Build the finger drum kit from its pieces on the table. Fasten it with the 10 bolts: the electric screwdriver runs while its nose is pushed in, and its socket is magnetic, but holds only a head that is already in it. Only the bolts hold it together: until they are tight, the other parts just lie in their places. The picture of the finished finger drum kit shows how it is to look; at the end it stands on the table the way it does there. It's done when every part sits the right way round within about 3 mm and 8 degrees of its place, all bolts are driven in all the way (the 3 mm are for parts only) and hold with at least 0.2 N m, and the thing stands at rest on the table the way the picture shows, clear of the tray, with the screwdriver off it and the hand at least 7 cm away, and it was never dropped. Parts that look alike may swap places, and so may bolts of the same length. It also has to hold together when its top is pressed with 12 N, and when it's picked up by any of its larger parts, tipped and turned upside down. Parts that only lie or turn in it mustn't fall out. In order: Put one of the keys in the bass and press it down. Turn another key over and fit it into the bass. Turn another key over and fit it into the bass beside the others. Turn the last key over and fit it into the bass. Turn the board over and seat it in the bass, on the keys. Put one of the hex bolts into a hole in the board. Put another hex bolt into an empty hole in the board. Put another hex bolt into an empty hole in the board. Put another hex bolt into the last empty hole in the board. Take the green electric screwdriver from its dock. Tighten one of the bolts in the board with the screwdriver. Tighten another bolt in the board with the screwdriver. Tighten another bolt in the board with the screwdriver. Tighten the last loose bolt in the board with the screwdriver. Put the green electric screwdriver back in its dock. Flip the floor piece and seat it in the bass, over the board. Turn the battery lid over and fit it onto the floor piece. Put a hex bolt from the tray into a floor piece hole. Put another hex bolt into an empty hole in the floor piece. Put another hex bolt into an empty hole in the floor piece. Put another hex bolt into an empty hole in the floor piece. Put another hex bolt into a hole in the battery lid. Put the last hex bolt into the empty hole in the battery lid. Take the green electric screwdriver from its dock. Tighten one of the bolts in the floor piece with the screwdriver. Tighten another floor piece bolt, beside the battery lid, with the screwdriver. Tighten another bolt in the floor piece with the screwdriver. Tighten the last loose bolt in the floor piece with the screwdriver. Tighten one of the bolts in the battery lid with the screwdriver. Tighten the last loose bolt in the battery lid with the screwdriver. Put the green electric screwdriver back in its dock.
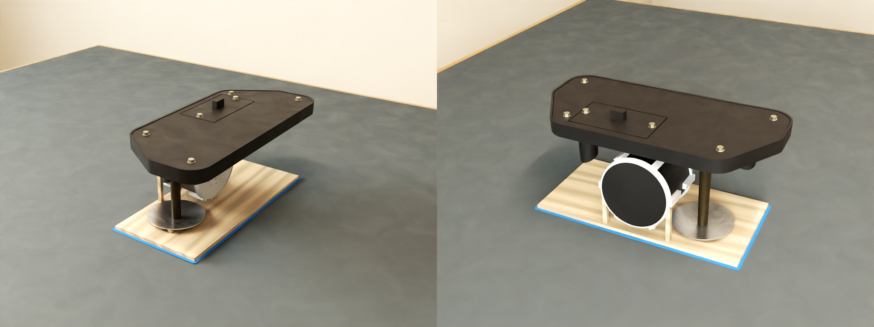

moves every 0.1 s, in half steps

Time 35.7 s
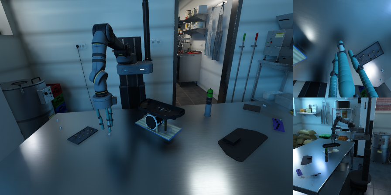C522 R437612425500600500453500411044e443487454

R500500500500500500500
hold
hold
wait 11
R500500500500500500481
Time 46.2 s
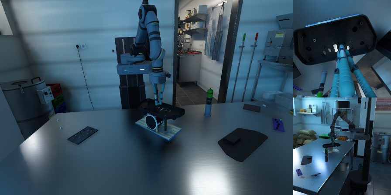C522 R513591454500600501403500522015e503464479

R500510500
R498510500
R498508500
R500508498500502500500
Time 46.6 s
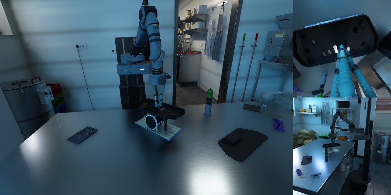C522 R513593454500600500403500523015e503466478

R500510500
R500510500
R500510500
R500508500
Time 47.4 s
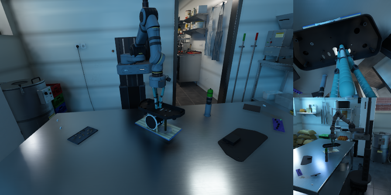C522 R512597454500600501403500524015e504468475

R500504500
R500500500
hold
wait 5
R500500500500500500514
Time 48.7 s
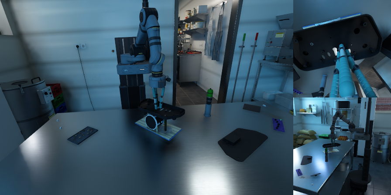C522 R512597454500600501403500524020e504469475

R500498500
R500496500
R500490500
R500484500500500500506
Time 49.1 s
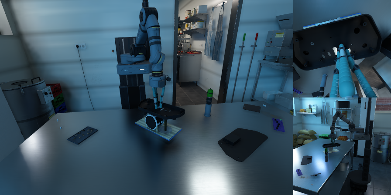C522 R513596454500600500403500524020e504468476

R498484500
R498488500
R500494500
hold
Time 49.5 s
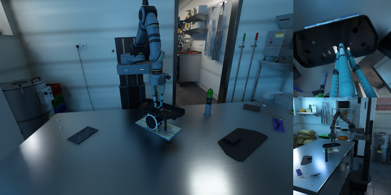C522 R512593454500600500403500524026e503466477

hold
hold
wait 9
R500500500500504500482
R504502501500518500500
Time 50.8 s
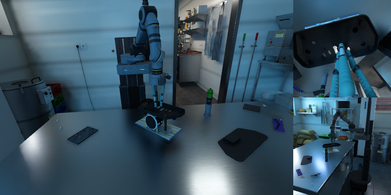C522 R513593454500600501404500527022e503466477

R506504501500530500500
R506504501500534500500
R506502501500536500500
R506502501500536500500
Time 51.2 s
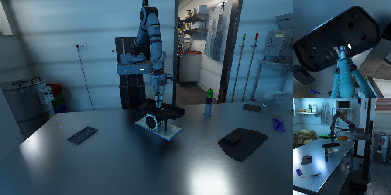C522 R514594454500600501414500551007e504467478

R504504501498534500500
R504504501498534500500
R504504501500530500500
R504506499
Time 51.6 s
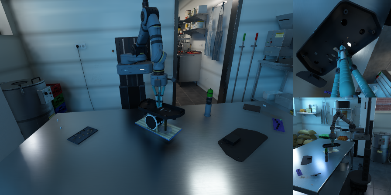C522 R515595455500600500428500569007e506467478

R502508500
R500508500500500500500
R500510500
R500510500
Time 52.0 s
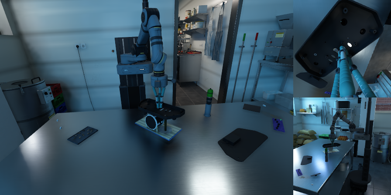C522 R515596455500600500428500570006e506469477

R500500500
hold
hold
hold
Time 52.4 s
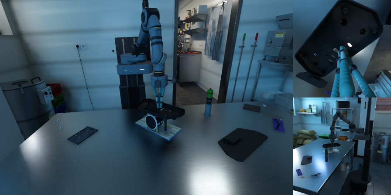C522 R515596455500600500428500569006e506468477

hold
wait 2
R500502498
R500508498
R498512498
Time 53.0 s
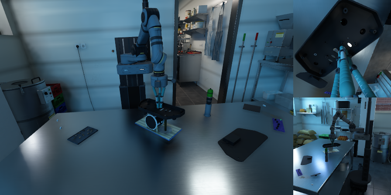C522 R515596455500600500428500569006e506469477

R498516498
R498518498
R497516496
R497518496
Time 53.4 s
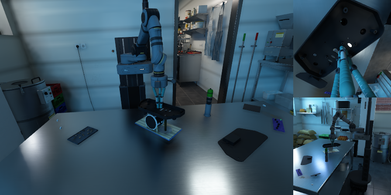C522 R515597455500600500428500569006e507469476

R497520496
R497520496
R497522496
hold
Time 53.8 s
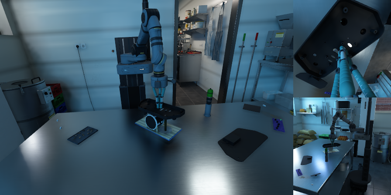C522 R515597455500600500428500569006e507470476

hold
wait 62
R497518496
R498494498
R497462496
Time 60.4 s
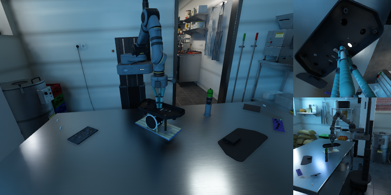C522 R515596455500600501428499570007e506469477

R491430498498504500500
R482418501500506500540
R455434501500506500540
R424456496500506500540
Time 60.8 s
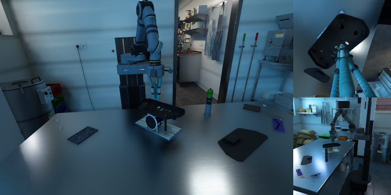C522 R508580454500600499431501572020e499458486

R404478496502508500535
R398496497502508502500
R400510497502508502500
R400516497500508500500
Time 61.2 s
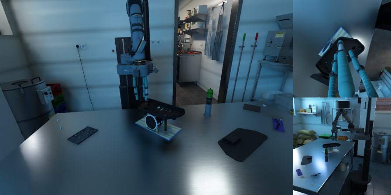C522 R486580454500600500435500576050e485455484

R398522497500508500500
R400524497500510502500
R400524497500510502500
R400522499500508502500
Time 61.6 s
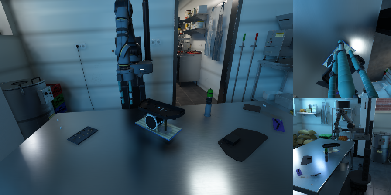C522 R464585453500600500441500581050e469457479

R400522499500510500500
R402522497500510500500
R401524495500510502500
R401524495500510502500
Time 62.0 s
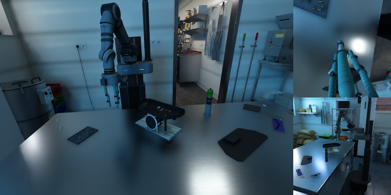C522 R442590452500600501447500585050e452461474

R400522497498510502500
R398522497498510500500
R400524497500510500500
R402524497500510502500
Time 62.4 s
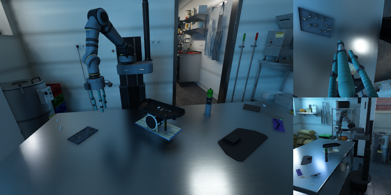C522 R420595452501600501453500589050e434467473

R402524497498510502500
R400524497498508502500
R400524497500508500500
R400522497500510500500
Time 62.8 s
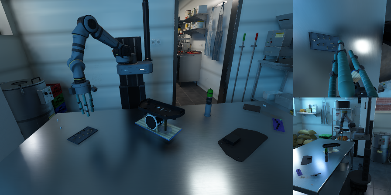C522 R398600451501600501460500592050e418474473

R400522497498508502500
R402522497498508502500
R399524495498508502500
R397524495498508502500
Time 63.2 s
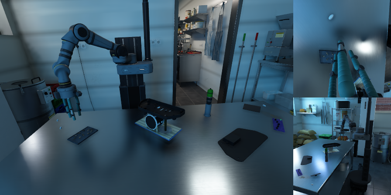C522 R375605450500600501465499594050e403484475

R402526497498508500500
R408528498498506500500
R416528498498504502500
R430526497498504502500
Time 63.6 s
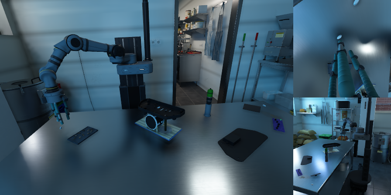C522 R356611450501600501470499595050e390496478

R455528499
R475528499
R489518498
hold
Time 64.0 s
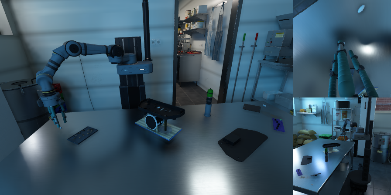C522 R351616450500600500470500595050e386504479

hold
R500500500
R500500500500502500500
hold
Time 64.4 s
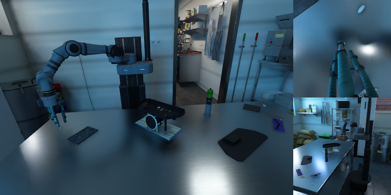C522 R351616450500600500471500596050e386504479

hold
hold
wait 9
R498508498500502500472
R493520495500508500500
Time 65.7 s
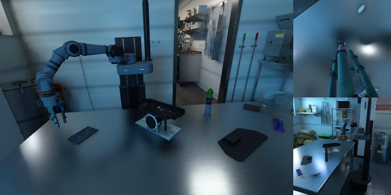C522 R351617449500600500472500596047e386505479

R491528496500512500500
R493528497498512500500
R498522498
hold
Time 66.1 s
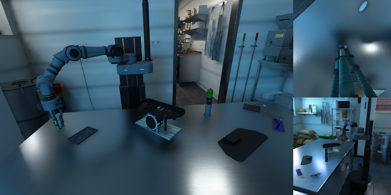C522 R350622449500600500479500598022e384511479

R500500500500500502500
R502500500
hold
hold
hold
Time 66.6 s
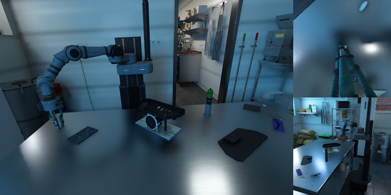C522 R350622449500600500479500598022e385511478

R498502500
R498506500
R500510500
R500510500
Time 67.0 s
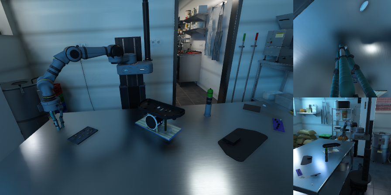C522 R350624449500600500479500598022e385512478

R500508500
R500508500
R500500500
hold
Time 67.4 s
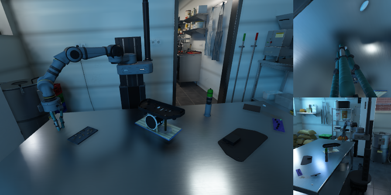C522 R350624449500600500479500598022e385513478

hold
hold
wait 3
R500500500500500500494
R500498500
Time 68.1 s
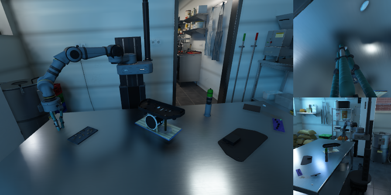C522 R350624449500600500479500598017e385513478

hold
hold
R500500500500500500493
R502498500
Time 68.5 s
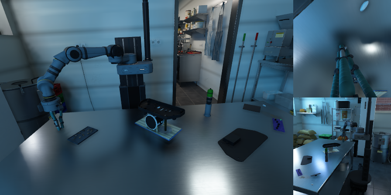C522 R350624449500600500479500598013e385512478

hold
hold
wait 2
R500500500500502498506
hold
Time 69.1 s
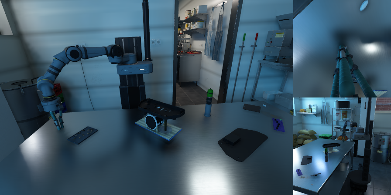C522 R350624449500600500479500598013e385512478

R498500500500500500500
hold
hold
hold
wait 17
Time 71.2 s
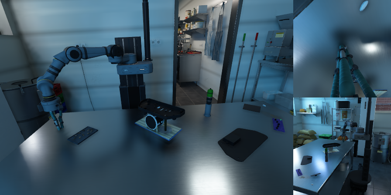C522 R350624449500600500479500598013e384512478

R500492500
R502476500498500498500
R504468501488498488500
R504474501472498473500
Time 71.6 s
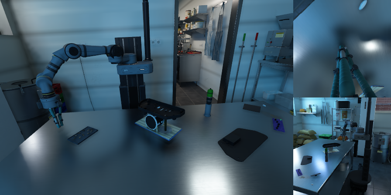C522 R351619449506600494479507597013e383508480

R502484502456498462500
R500488500444500464500
R500490498437504471500
R502490500437506478500
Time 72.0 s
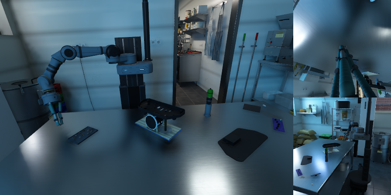C522 R351616449528585456486549586013e370511497

R498492500436510486500
R496496501435516492500
R494500501436522498500
R494502499438526504500
